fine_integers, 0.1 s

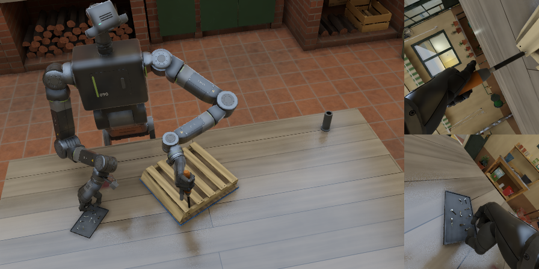R 402 -162 20, 2 -5 -100, 44 -90 6, 3, tips 17 34 106, 18 60 108, 7 44 74, -10 40 66, -21 39 60. L 541 284 203, 58 76 -30, -78 62 7, 0, tips 65 -96 78, 21 -33 78, 6 -29 65, -11 -28 61, -28 -41 71. Base. Camera 1534 164 1415, -72 10 -68, 18 98 -4
40151,-16248,2009,30054,6944,106,274,1730,3423,10610,1821,6020,10786,657,4373,7382,-976,3993,6608,-2115,3880,5972,54145,28427,20260,-7966,17636,6726,0,6470,-9640,7827,2083,-3255,7792,563,-2878,6499,-1075,-2839,6109,-2799,-4110,7099,0,0,0

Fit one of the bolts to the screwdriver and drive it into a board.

40142,-16261,2021,30057,6945,107,213,1733,3430,10609,1802,5958,10771,655,4389,7391,-979,3988,6583,-2064,3888,5916,53905,27979,20304,-7962,17629,6713,0,6432,-9536,8008,2088,-3190,7293,545,-3034,6000,-1132,-3013,5785,-2805,-4151,6935,-2,3,1
